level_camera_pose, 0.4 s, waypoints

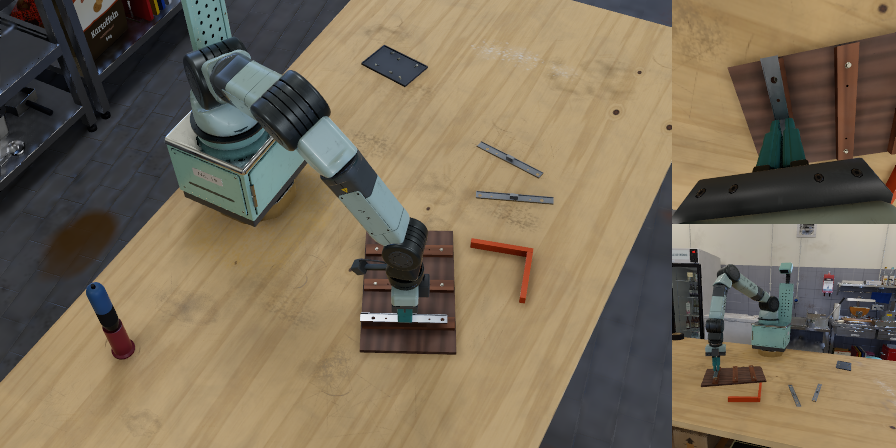R 49 1414 942, 0 100 0, 6 0 100, 7. Camera 1465, -5 77 64, 100 6 0
R512854485500600500506500600007

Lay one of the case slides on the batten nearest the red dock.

R512854485500600500506500600005
